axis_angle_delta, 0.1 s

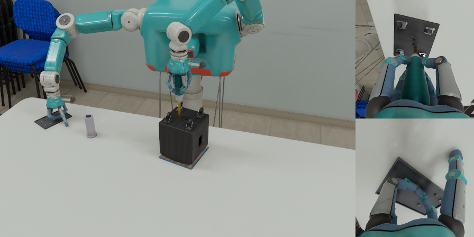R 309 -599 766, 1 -1 -100, 80 -59 1, 0, tips 0 -5 111, 84 0 118, 0 6 111, -85 0 118. L 446 29 1064, 1 0 -100, 79 62 1, 26, tips 0 20 122, 20 0 122, 0 -20 122, -21 0 122. Base. Camera 1589 264 1693, -82 -17 -55, -20 98 -1

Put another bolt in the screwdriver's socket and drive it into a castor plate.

right position: 0.0 0.0 0.3; thumb: 0.0 0.8 -0.6; index: -0.3 0.0 0.2; middle: 0.0 -1.2 -0.9; ring: 0.0 0.0 0.1
left position: 0.0 0.0 -0.5; rotation: 0.42 0.89 -0.14 0.3; gripper: 1.1; thumb: 0.0 -3.0 -2.0; index: -4.1 0.4 -3.7; middle: 0.2 3.9 -3.1; ring: 4.0 0.4 -3.3
base: 0.0 0.0 0.0
